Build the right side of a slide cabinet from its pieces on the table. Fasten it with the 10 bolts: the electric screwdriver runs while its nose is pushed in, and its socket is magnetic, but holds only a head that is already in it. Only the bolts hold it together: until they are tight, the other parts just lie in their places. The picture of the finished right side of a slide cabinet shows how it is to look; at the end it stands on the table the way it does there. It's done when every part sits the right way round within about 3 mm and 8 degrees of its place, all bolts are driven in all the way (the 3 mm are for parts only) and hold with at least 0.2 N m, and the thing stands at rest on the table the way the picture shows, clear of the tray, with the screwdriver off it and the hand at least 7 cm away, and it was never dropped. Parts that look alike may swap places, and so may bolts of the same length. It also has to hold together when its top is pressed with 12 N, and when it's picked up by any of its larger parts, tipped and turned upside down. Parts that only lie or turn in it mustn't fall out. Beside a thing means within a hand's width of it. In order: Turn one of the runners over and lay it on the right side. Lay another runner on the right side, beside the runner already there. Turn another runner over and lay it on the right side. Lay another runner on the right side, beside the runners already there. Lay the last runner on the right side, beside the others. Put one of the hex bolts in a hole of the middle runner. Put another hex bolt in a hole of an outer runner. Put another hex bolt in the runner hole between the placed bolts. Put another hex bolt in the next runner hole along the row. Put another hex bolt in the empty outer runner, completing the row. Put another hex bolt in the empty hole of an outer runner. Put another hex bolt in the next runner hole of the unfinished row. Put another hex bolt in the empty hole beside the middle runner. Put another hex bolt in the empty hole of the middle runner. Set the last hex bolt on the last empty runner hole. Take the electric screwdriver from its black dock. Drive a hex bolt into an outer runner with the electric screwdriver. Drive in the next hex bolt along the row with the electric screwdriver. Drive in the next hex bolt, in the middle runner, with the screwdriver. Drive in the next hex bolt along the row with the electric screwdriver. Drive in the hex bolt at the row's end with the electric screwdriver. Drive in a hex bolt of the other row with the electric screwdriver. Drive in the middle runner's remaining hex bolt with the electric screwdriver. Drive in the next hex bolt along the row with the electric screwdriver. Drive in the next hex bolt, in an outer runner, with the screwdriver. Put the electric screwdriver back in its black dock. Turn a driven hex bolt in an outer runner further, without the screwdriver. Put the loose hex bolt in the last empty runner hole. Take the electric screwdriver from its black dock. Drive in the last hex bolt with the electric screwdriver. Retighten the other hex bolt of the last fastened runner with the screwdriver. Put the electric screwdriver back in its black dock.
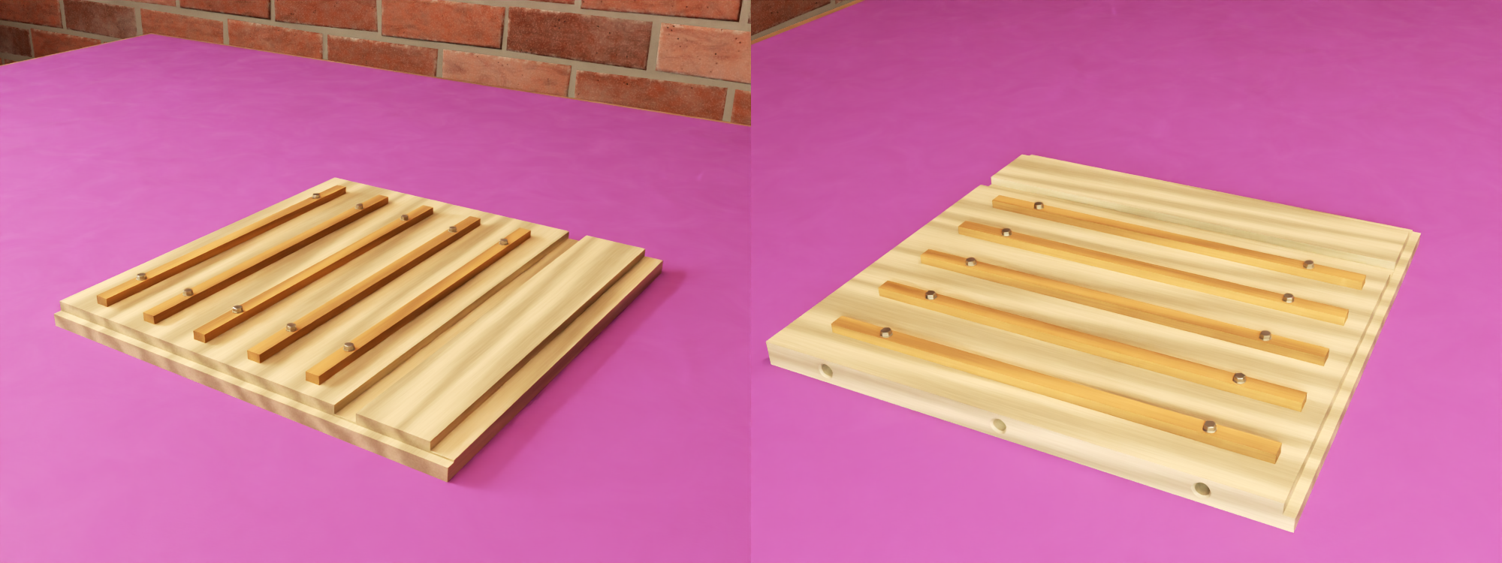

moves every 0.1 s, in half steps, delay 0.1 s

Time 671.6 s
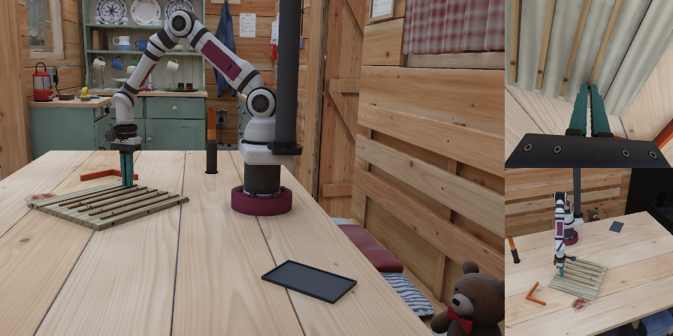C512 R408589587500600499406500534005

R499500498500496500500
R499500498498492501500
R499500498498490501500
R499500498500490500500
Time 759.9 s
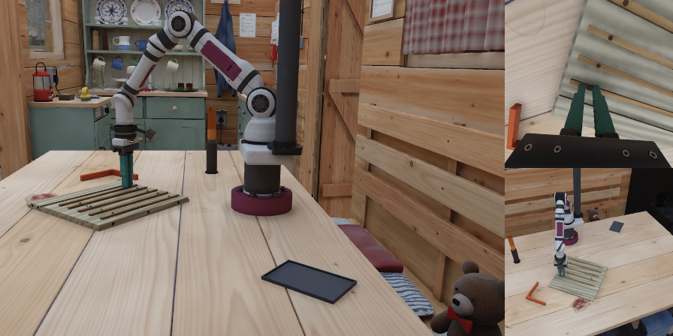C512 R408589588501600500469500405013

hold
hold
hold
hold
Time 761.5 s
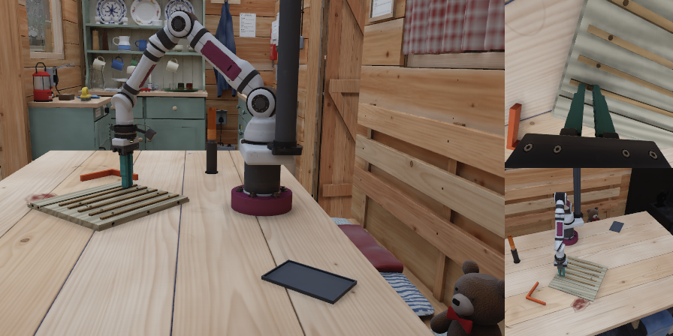C512 R408589588501600500469500405013

hold
hold
hold
hold
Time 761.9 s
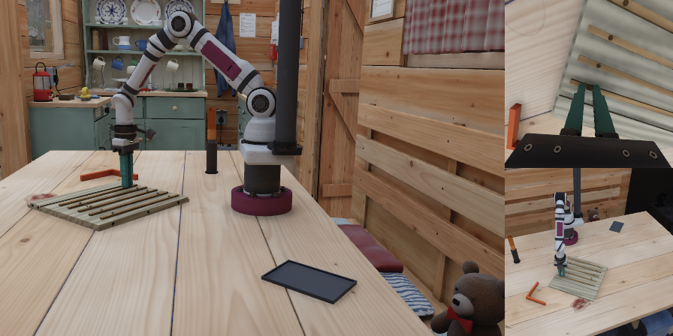C512 R408589588501600500469500405013

R504516498500496500500
R502516499500474500500
R502516499500450500500
R503516501500438500500
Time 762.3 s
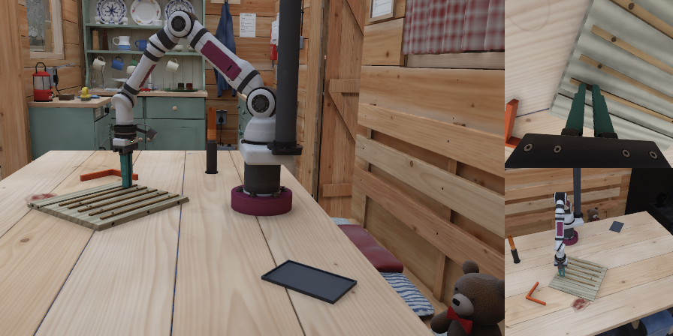C512 R408589588501600500480500402010

R503516501500438500500
R501516502500460500500
hold
R501516502501496502500
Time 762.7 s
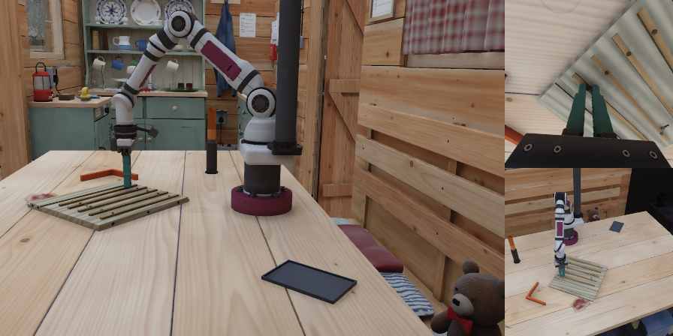C512 R409589588501600500513500401009

hold
hold
R501516502500498500500
hold
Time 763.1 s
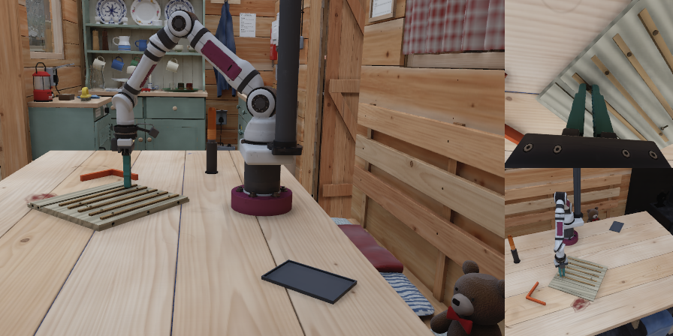C512 R409589588501600500513500401009

hold
hold
R499514503
hold
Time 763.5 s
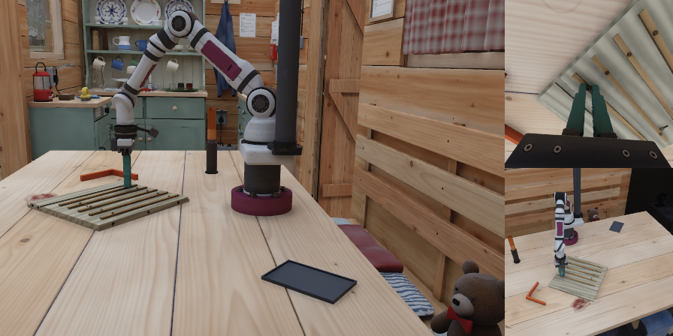C512 R409589588501600500514500401009

hold
hold
hold
hold
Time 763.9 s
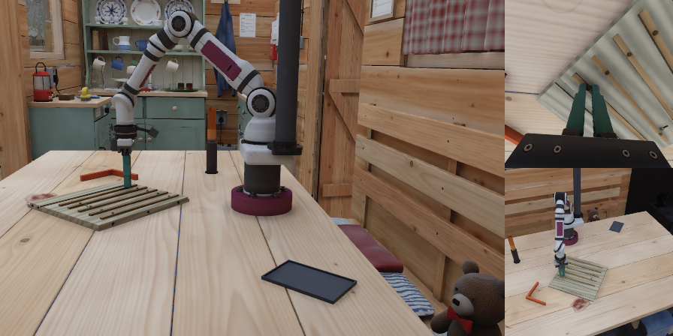C512 R409589588501600500514500401009

hold
hold
hold
hold
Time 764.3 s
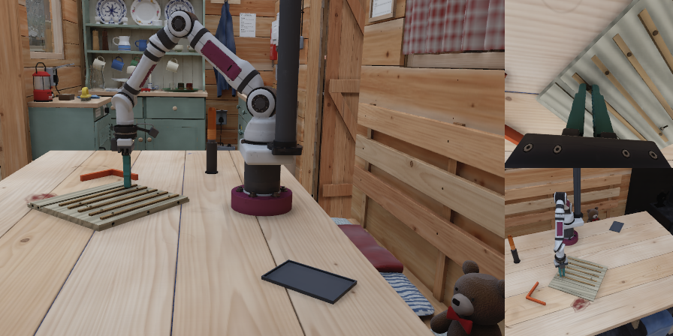C512 R409589588501600500514500401009

R499512503
hold
hold
hold
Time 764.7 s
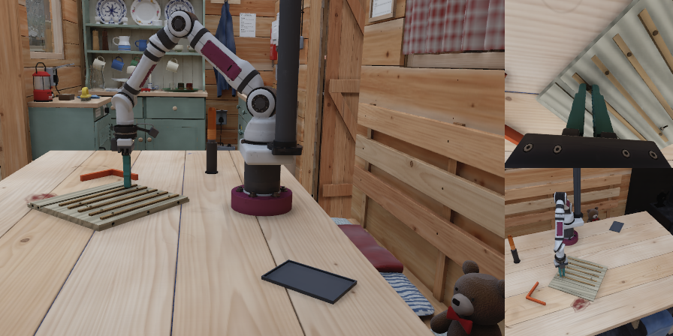C512 R409589588501600500514500401009

hold
hold
hold
hold
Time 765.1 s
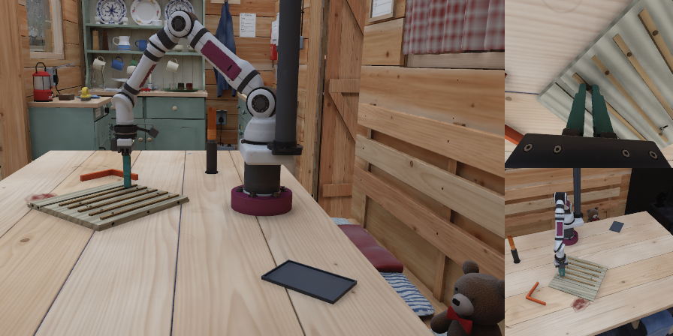C512 R409589588501600500514500401009

R498510501
hold
R498508501
hold
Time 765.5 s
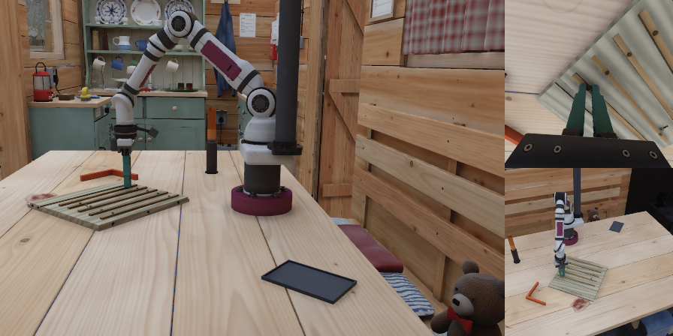C512 R409589588501600500514500401009

hold
hold
hold
hold
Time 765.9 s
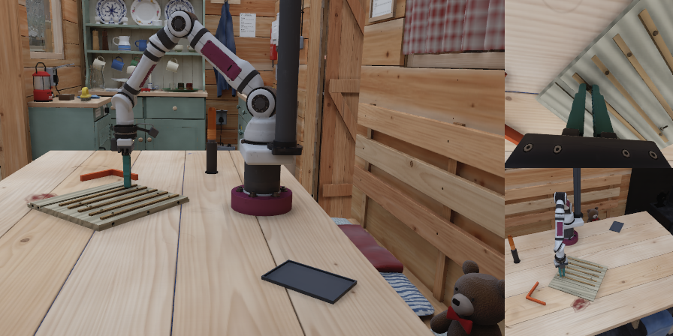C512 R409589588501600500514500401009

hold
hold
hold
R499506503
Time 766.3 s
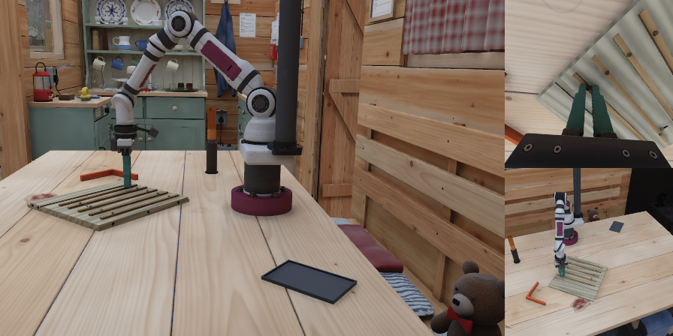C512 R409589588501600500514500401009

hold
hold
hold
hold
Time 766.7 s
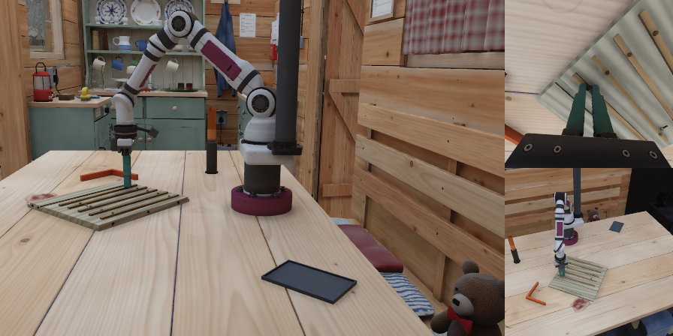C512 R409589588501600500514500401009

hold
hold
hold
hold
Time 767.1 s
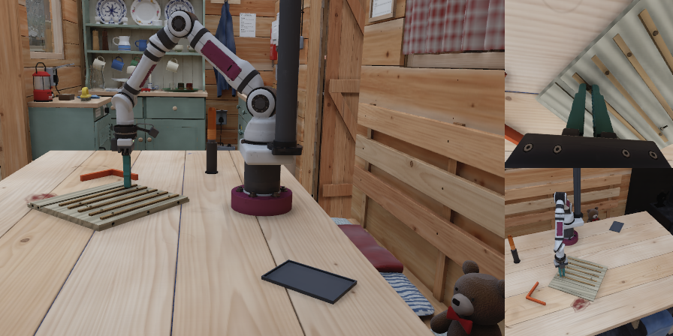C512 R409589588501600500514500401009

R499504503
hold
hold
hold
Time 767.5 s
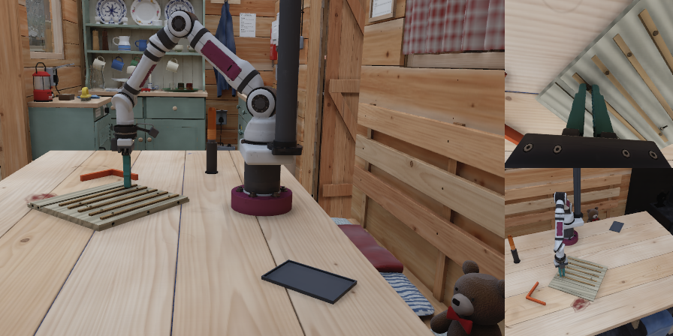C512 R409589588501600500514500401009

hold
hold
hold
hold
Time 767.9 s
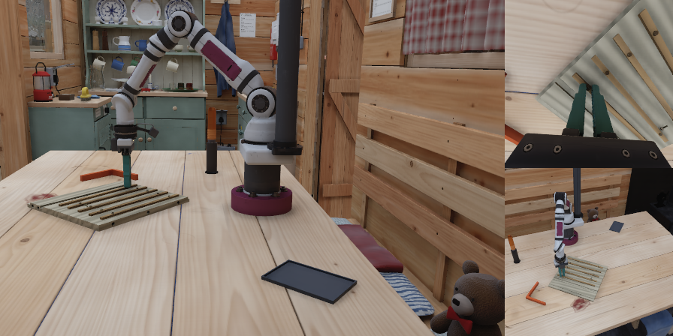C512 R409589588501600500514500401009

hold
hold
hold
hold
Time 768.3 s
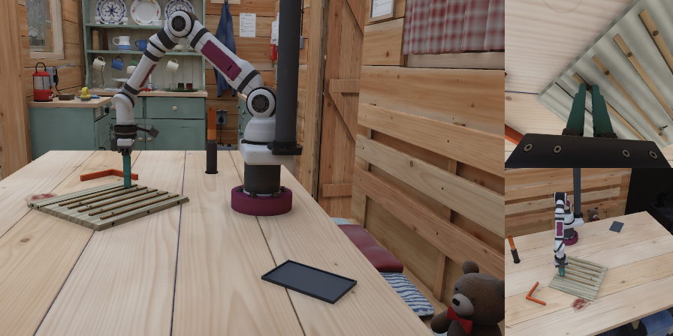C512 R409589588501600500514500401009

hold
hold
hold
hold
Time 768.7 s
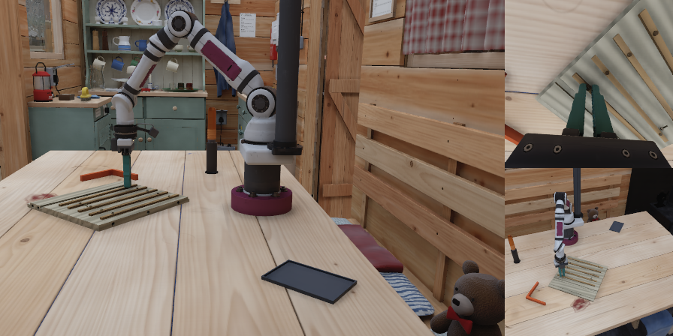C512 R409589588501600500514500401009

hold
hold
hold
hold
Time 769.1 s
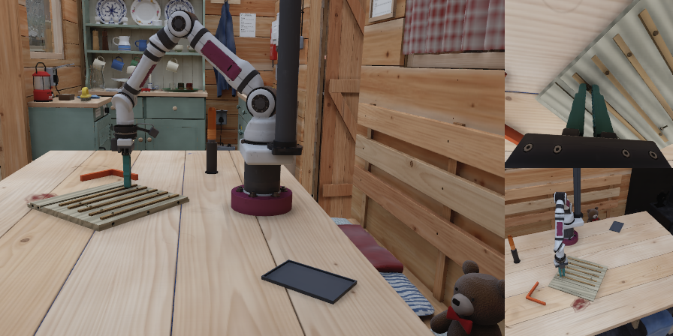C512 R409589588501600500514500401009

hold
hold
hold
hold
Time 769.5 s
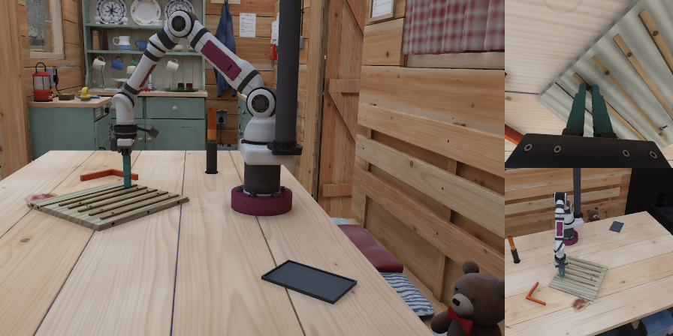C512 R409589588501600500514500401009

hold
hold
hold
hold
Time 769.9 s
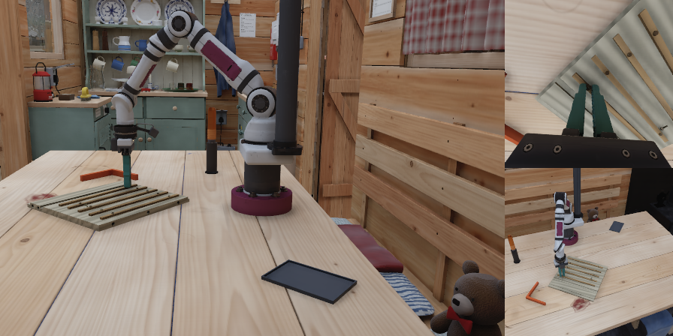C512 R409589588501600500514500401009

hold
hold
hold
hold
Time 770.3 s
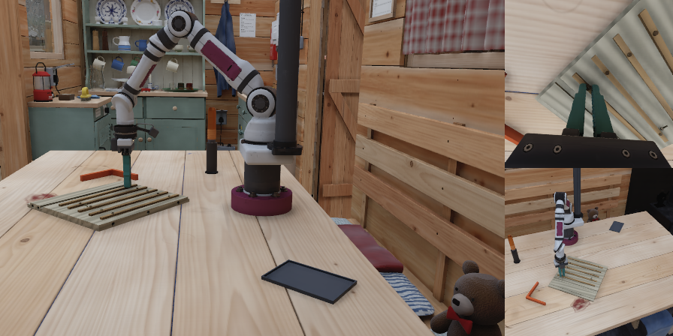C512 R409589588501600500514500401009

hold
hold
hold
hold
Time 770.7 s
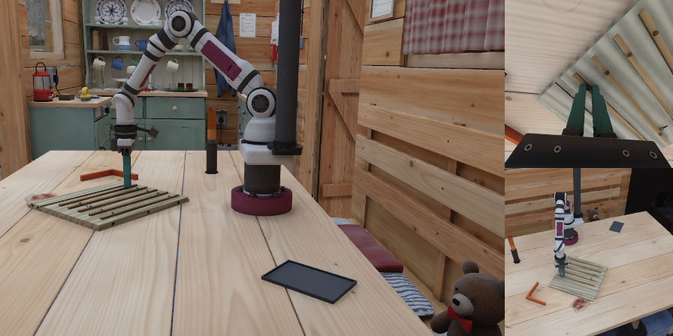C512 R409589588501600500514500401009

hold
hold
hold
hold
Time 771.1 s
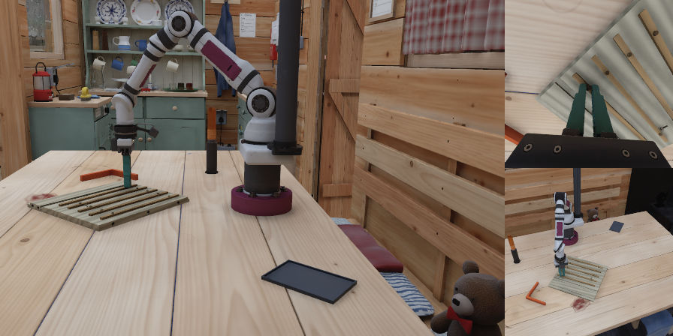C512 R409589588501600500514500401009

hold
hold
hold
hold
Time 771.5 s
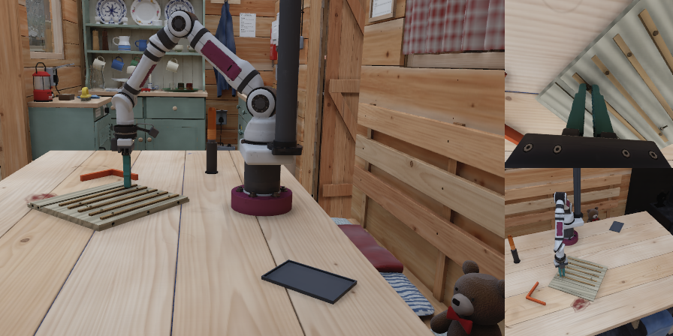C512 R409589588501600500514500401009

hold
hold
hold
hold
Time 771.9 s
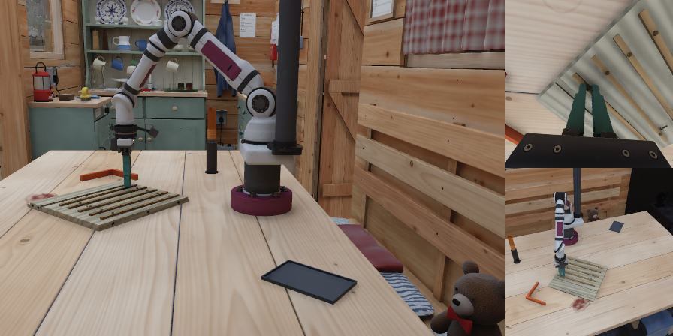C512 R409589588501600500514500401009

hold
hold
hold
hold
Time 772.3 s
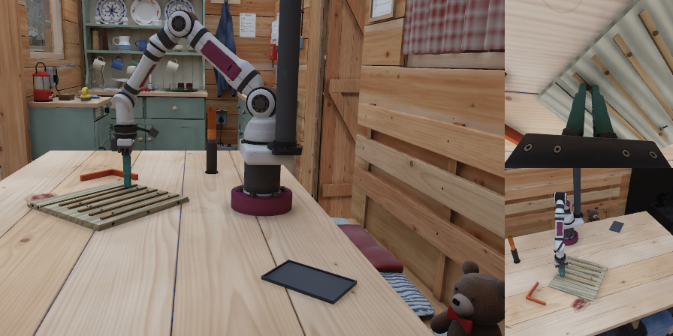C512 R409589588501600500514500401009

hold
hold
hold
hold
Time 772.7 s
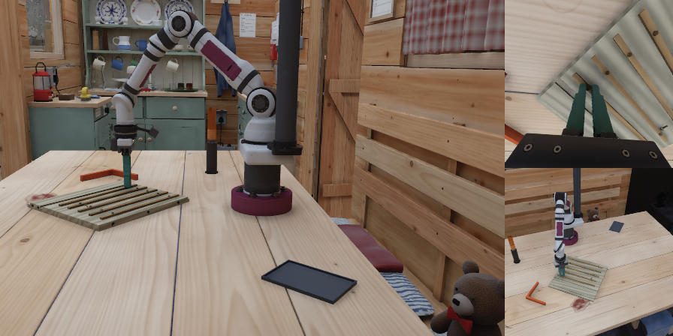C512 R409589588501600500514500401009

R499502503
R499500503
hold
R500498500
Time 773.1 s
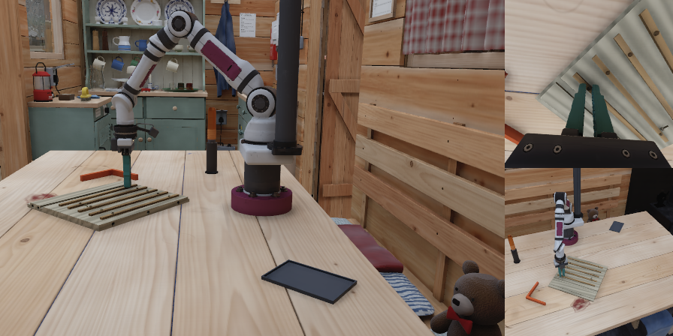C512 R408589588501600500514500401010

hold
R500498500
hold
hold
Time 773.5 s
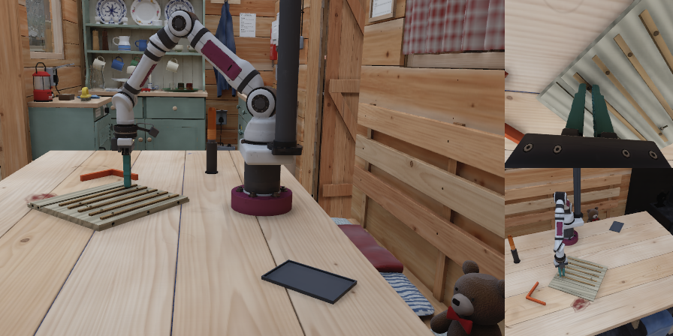C512 R408589588501600500514500401010

hold
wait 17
R500500500500504500500
R499498498500510500500
R499498498500510500500
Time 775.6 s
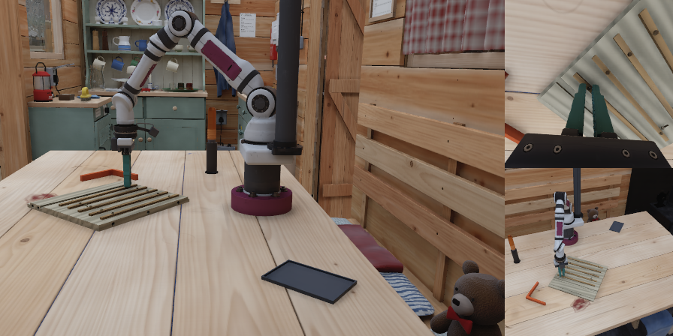C512 R408589588501600500512500401010

hold
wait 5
R500498500500500500490
hold
R500500500
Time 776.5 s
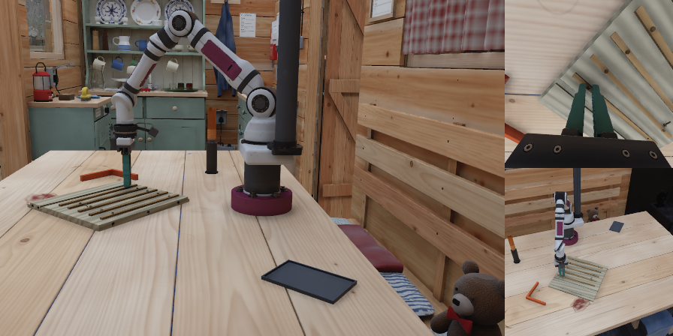C512 R408588588501600500509500400010

hold
hold
hold
hold
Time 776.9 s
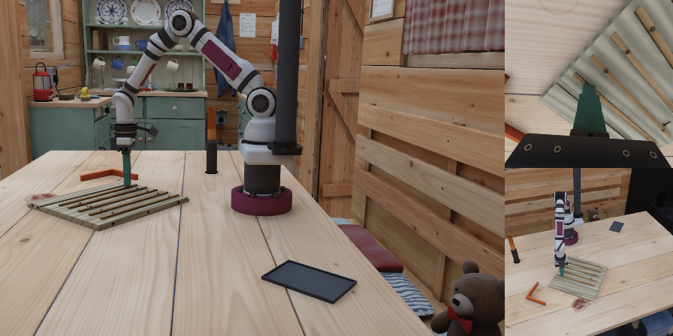C512 R408588588501600500509500400000

hold
hold
hold
hold
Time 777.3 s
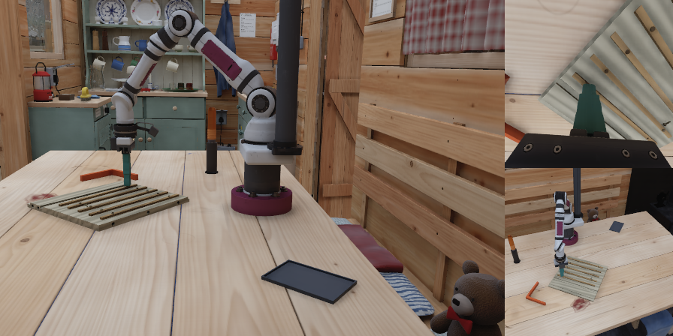C512 R408588588501600500509500400000

hold
R500504500
R500506500
R500510500
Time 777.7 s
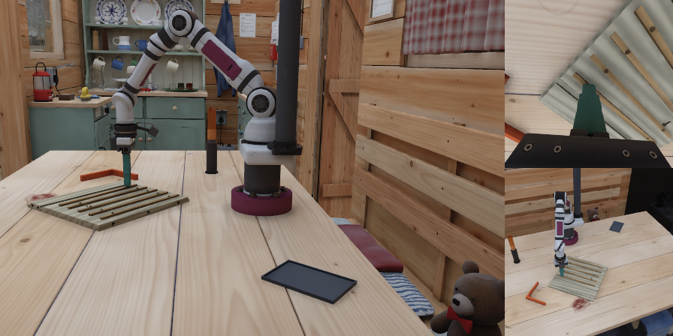C512 R408588588501600500509500400000

R500512500
R500516500
R500518500
R500522500
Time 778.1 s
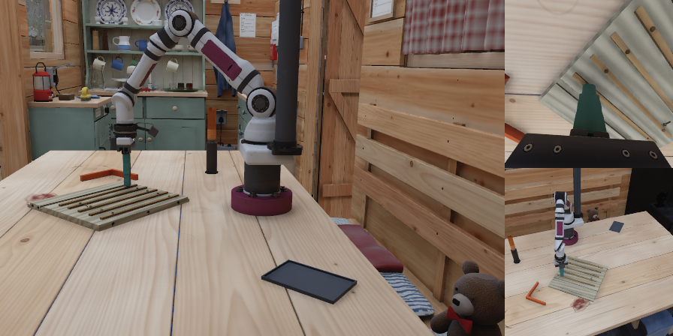C512 R408588588501600500509500400000

R500524500
R500524500500498500500
R500526500
R500526500500496500500
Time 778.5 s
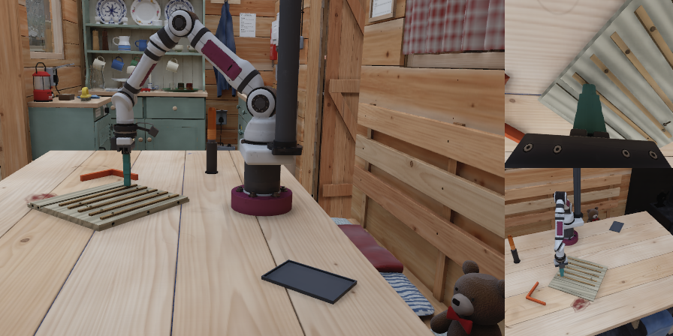C512 R408588588501600500509500400000

hold
R498526501500496500500
R498526501500496500500
R498526501500496500500
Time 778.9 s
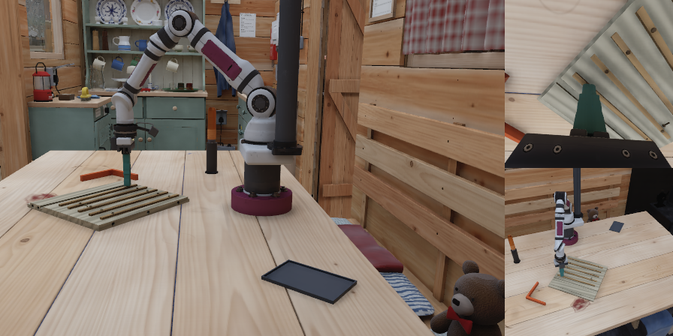C512 R408588588501600500511500401000

R500526500500496500500
R500526500500494500500
hold
R500526500500496500500
